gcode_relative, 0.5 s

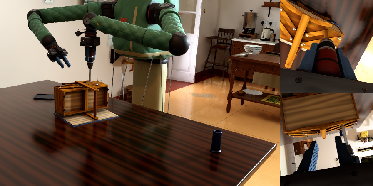R 673 -46 238, 8 83 -56, -99 10 0, 33. L 632 116 297, 0 -1 -100, -100 0 0, 35. Camera 1955 1449 631, -78 -57 -27, -60 80 5

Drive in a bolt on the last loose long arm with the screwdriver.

T2 G91 G1 X0.0 Y0.0 Z0.0 A0.0 B0.0 C0.0 S25.4
